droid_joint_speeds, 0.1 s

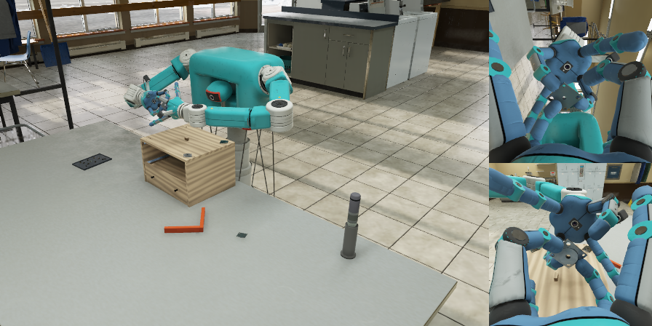R joints 52 33 -42 103 -60 34 -96, 441 49 1093, -1 100 1, 70 1 -72, 24, tips 0 -20 111, 82 0 119, 0 18 111, -82 0 119. L joints 64 59 -63 107 -5 30 -49, 448 43 1098, 1 -100 0, 70 0 71, 37, tips 0 27 111, 93 0 111, 0 -24 109, -93 0 111. Torso joints 427. Base. Camera 1349 1373 1588, -64 -63 -43, -70 71 0

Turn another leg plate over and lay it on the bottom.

[0.00, 0.00, 0.00, 0.00, 0.00, 0.00, 0.00, 0.83, 0.000, -0.011, 0.006, 0.018, 0.000, -0.012, 0.000, 0.000, 0.000, -0.027, 0.000, -0.019, 0.00, 0.00, 0.00, 0.00, 0.00, 0.00, 0.00, 0.56, 0.000, 0.000, 0.000, 0.000, 0.000, 0.000, 0.000, -0.013, 0.012, -0.010, 0.000, -0.008, 0.000, 0.000, 0.000, 0.00]
